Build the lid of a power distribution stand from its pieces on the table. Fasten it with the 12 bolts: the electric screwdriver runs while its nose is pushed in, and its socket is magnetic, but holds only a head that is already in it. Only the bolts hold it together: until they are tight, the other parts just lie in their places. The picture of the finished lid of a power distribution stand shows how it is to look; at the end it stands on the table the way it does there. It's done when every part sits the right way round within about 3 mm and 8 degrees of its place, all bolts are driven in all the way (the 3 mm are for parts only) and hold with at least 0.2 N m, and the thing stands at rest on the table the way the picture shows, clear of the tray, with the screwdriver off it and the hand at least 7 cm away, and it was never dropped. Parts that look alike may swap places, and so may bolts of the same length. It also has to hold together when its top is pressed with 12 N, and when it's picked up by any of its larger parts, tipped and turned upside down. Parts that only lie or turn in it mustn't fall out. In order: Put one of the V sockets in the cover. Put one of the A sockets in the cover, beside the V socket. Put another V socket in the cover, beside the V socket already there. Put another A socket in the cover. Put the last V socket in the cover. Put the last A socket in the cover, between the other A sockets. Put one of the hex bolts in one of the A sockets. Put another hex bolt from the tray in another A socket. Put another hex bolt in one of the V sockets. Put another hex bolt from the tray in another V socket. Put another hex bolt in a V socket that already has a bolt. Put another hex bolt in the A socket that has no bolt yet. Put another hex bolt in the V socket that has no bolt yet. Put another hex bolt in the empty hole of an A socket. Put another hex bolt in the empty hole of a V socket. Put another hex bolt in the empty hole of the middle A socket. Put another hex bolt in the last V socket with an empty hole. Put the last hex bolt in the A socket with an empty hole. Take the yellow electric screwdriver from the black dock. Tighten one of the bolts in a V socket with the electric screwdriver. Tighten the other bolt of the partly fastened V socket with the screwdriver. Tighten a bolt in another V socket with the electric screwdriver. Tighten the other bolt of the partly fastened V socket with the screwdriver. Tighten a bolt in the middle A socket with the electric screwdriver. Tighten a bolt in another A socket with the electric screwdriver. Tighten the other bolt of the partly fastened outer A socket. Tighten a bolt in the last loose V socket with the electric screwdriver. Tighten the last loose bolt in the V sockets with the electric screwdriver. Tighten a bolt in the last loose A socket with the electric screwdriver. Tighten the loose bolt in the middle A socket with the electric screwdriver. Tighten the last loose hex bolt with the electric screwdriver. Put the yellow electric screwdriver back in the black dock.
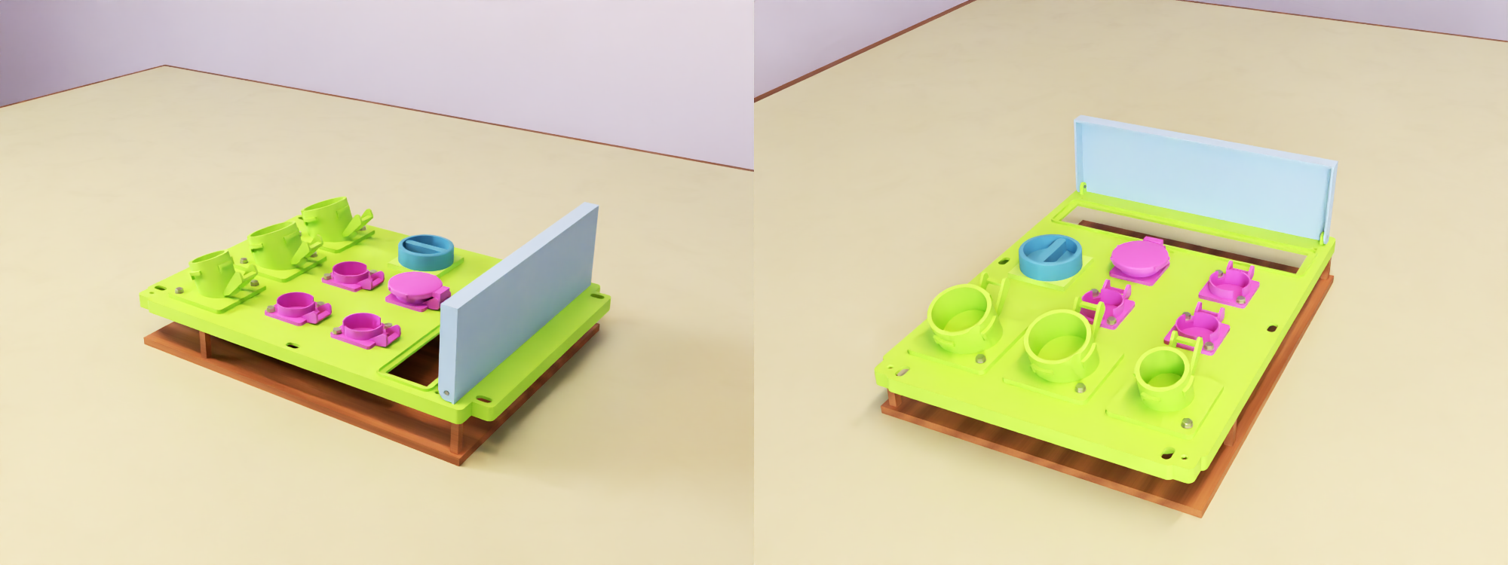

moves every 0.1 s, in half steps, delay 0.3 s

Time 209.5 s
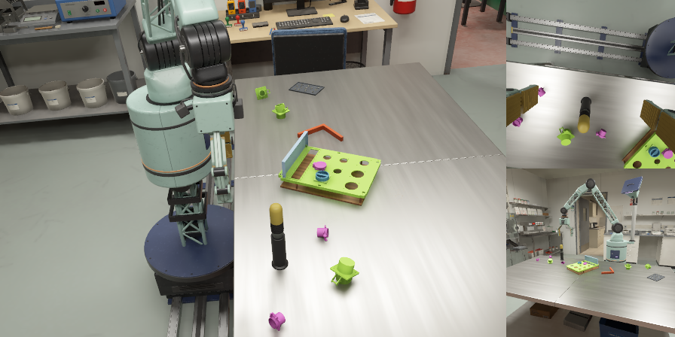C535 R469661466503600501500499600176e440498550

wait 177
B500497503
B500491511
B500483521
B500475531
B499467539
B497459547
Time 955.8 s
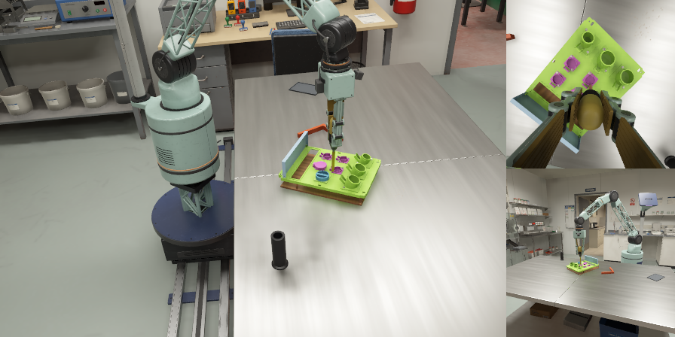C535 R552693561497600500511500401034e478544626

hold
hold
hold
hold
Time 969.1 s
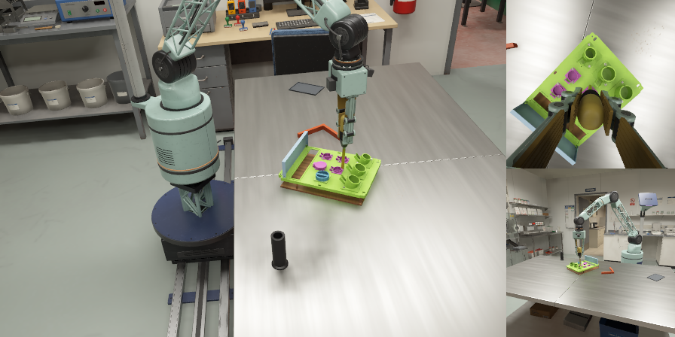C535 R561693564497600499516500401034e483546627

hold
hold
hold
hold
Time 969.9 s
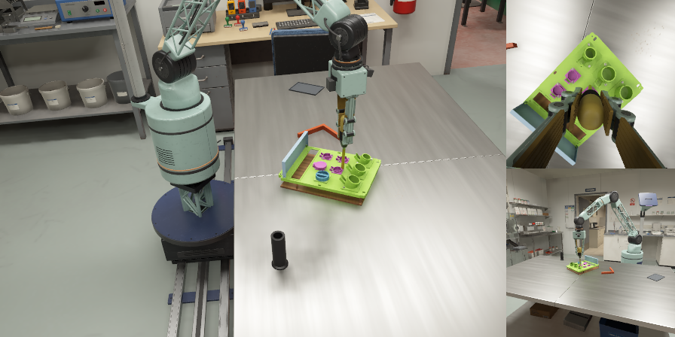C535 R561693564497600499516500401034e483546627

hold
hold
hold
hold
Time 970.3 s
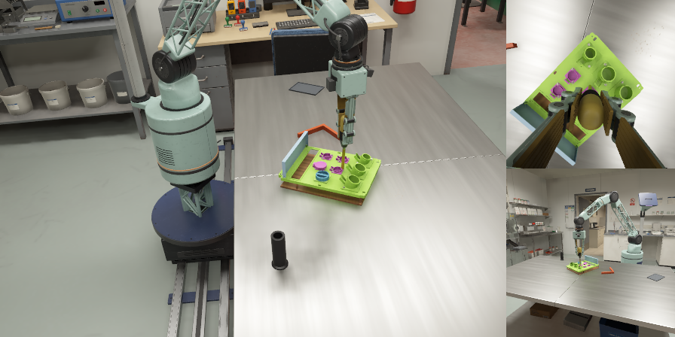C535 R561693564497600499516500401034e483546627

hold
hold
hold
hold
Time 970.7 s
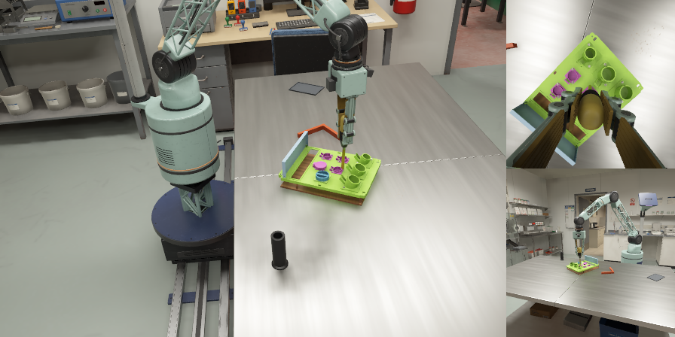C535 R561693564498600499516500401034e483546627

hold
hold
hold
hold
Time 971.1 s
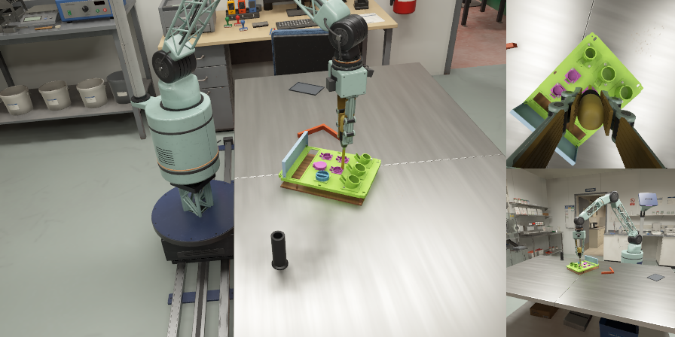C535 R561693564497600499516500401034e483546627

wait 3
R500504500
R498500501
R500498500501496502500
R501498502500490500500
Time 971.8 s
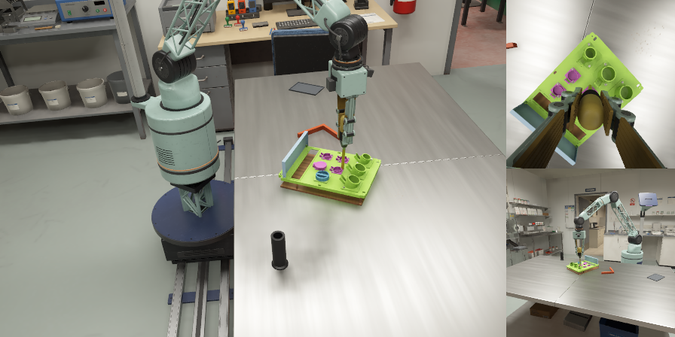C535 R561693564497600499516500401034e483546627

R501498502501490502500
R500494500
R500492500
R498490501
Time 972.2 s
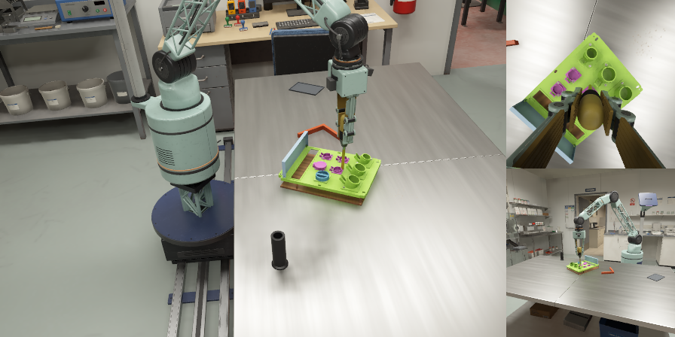C535 R561693564497600499521500402034e483546627

R498492501
hold
hold
hold
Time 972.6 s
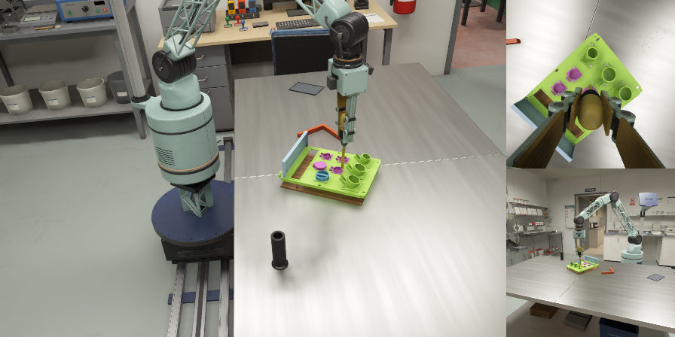C535 R561692564497600499521500402034e483546627

hold
hold
hold
hold
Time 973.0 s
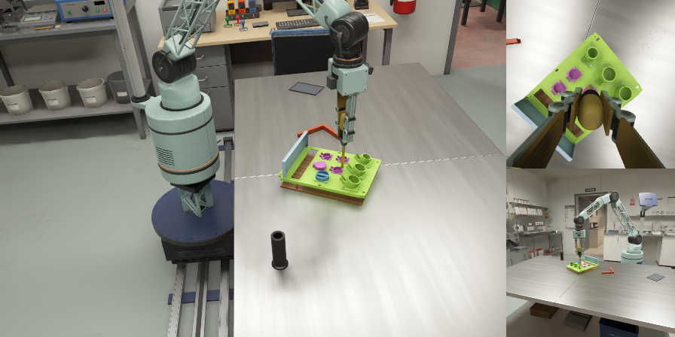C535 R561691564497600499521500402034e483546627

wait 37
R500494500
R500490500
R505480502
R515472504
R538466514
R563468523
